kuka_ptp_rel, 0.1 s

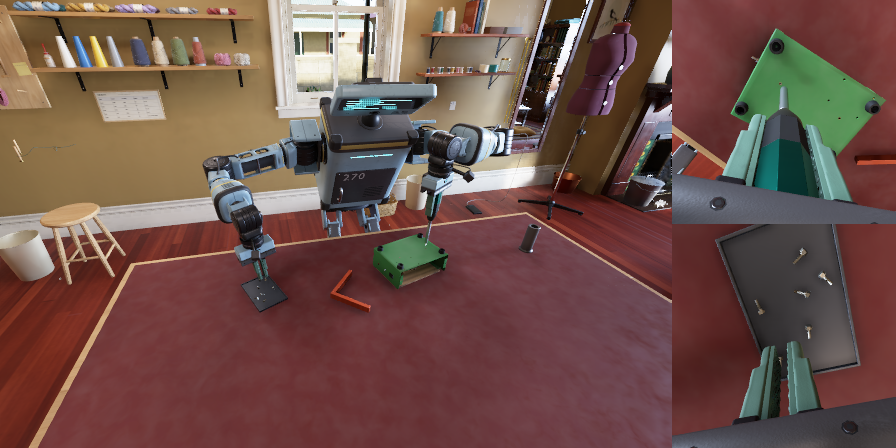R joints 99 77 -77 100 -91 81 3, 465 -457 50, 1 10 -100, 34 -94 -9, 8. L joints 134 27 -88 97 -77 97 -76, 498 96 235, -1 0 -100, 54 -84 0, 31. Torso joints 357. Base. Camera 1260 -399 688, -84 20 -51, 23 97 0

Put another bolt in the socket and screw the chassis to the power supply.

R: PTP_REL {A1 -0.24, A2 -0.52, A3 -0.24, A4 -0.93, A5 -1.17, A6 0.43, A7 0.86}
R: GRIP(9.2)
L: PTP_REL {A1 -0.30, A2 0.30, A3 -0.14, A4 0.20, A5 -0.47, A6 -0.13, A7 -1.15}
L: GRIP(15.2)
